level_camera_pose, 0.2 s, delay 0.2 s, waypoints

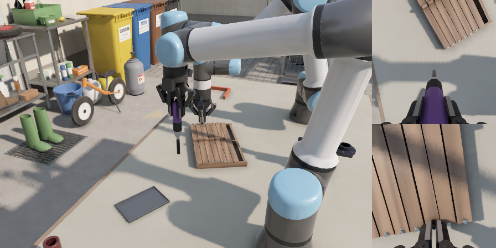R 63 638 1257, 1 100 0, -99 1 13, 5. L -37 431 913, 0 100 0, 89 0 -46, 27. Camera 1454, -1 47 88, 100 2 0
R516660564501600500401501513005 L491608478500600500589500454027

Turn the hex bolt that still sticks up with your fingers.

R516659564501600500401501513000 L491608478500600500589500454017
